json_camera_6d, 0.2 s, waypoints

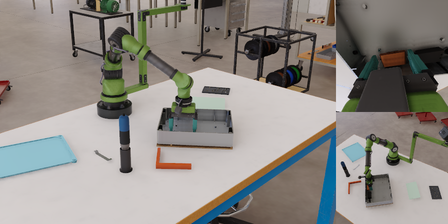R 62 80 1754, -1 92 40, 100 5 -8, 86. Camera 803, 0 -92 -39
{"arm": {"position": [0.062, 0.080, 1.754], "rotation": [0.088, -0.396, 0.914, 0.996, 0.048, -0.075], "gripper": 0.086}}

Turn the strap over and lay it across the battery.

{"arm": {"position": [0.062, 0.053, 1.742], "rotation": [0.088, -0.394, 0.915, 0.996, 0.041, -0.078], "gripper": 0.080}}
